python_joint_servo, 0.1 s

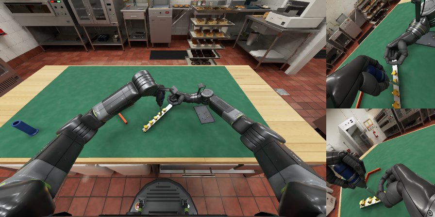R joints 58 27 -60 58 135 -56 -10, 552 -31 118, -48 82 -31, 86 51 0, 0, tips 18 43 107, 19 51 108, 7 44 67, -10 41 60, -21 40 55. L joints 63 19 -56 104 34 -91 47, 521 17 167, 2 -3 -100, -97 26 -3, 21, tips 22 -29 124, 24 -66 125, 6 -64 125, -10 -44 56, -21 -42 51. Torso joints 265. Base. Head 0 46. Camera 106 -1 591, 65 0 -76, 0 -100 0
right.servo_j([1.010, 0.474, -1.051, 1.014, 2.357, -0.983, -0.182])
right.gripper.move(0.000)
right.move_thumb(0.018, 0.043, 0.107)
right.move_index(0.019, 0.051, 0.108)
right.move_middle(0.007, 0.044, 0.067)
right.move_ring(-0.010, 0.041, 0.060)
right.move_little(-0.021, 0.040, 0.055)
left.servo_j([1.094, 0.331, -0.972, 1.810, 0.596, -1.585, 0.824])
left.gripper.move(0.021)
left.move_thumb(0.022, -0.029, 0.124)
left.move_index(0.024, -0.066, 0.125)
left.move_middle(0.006, -0.064, 0.125)
left.move_ring(-0.010, -0.044, 0.056)
left.move_little(-0.021, -0.042, 0.051)
torso.move(0.265)
base.move(0.000, 0.000, 0.000)
head.move(0.000, 0.797)

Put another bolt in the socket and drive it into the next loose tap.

right.move_thumb(0.019, 0.052, 0.101)
right.move_index(0.021, 0.043, 0.103)
right.move_ring(-0.010, 0.041, 0.059)
left.servo_j([1.097, 0.332, -0.973, 1.808, 0.594, -1.586, 0.822])
left.gripper.move(0.006)
left.move_thumb(0.020, -0.060, 0.111)
left.move_index(0.023, -0.052, 0.121)
left.move_middle(0.005, -0.045, 0.115)
left.move_ring(-0.010, -0.044, 0.055)
